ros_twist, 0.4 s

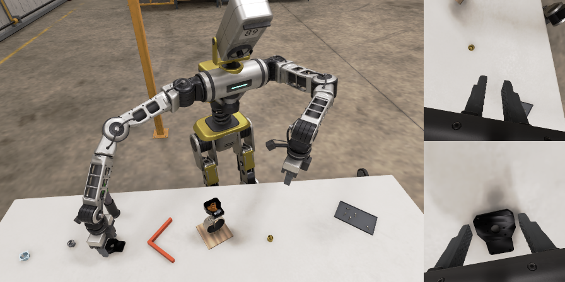R 290 -667 23, 0 0 -100, -86 51 0, 70. L 501 -29 282, -4 -1 -100, -54 84 1, 23. Base. Camera 896 -496 944, -69 32 -65, 44 90 -3

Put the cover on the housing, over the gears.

right_twist: {linear: {x: 0.000, y: 0.000, z: -0.007}, angular: {x: 0.00, y: 0.00, z: 0.00}}
right_gripper: {position: 0.070}
left_twist: {linear: {x: 0.000, y: 0.000, z: 0.000}, angular: {x: 0.00, y: 0.00, z: 0.00}}
left_gripper: {position: 0.023}
cmd_vel: {linear: {x: 0.000, y: 0.000}, angular: {z: 0.000}}
